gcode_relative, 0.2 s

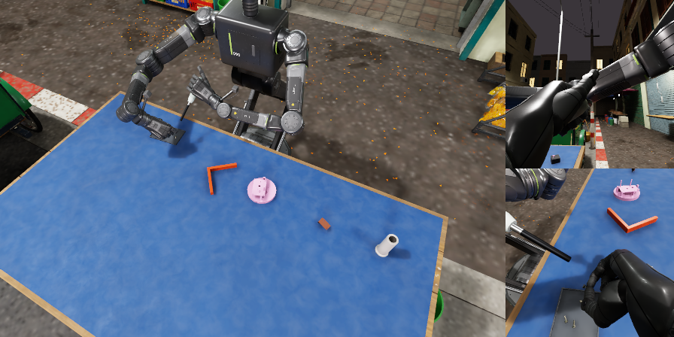R 470 -184 79, -57 -10 -82, 8 98 -17, 0, tips 18 39 106, 19 51 108, 6 45 63, -11 43 56, -22 42 51. L 245 -177 198, -52 -81 -28, -33 48 -81, 0, tips 67 -95 80, 22 -48 87, 5 -40 80, -11 -37 75, -29 -48 76. Base. Camera 1132 585 1065, -52 -28 -81, -46 89 -1

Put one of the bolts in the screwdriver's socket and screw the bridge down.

T1 G91 G1 X-1.0 Y1.5 Z4.0 A-0.5 B1.3 C-1.2 S0.0
T2 G91 G1 X6.9 Y-6.9 Z-7.6 A0.0 B-0.4 C-0.7 S0.0
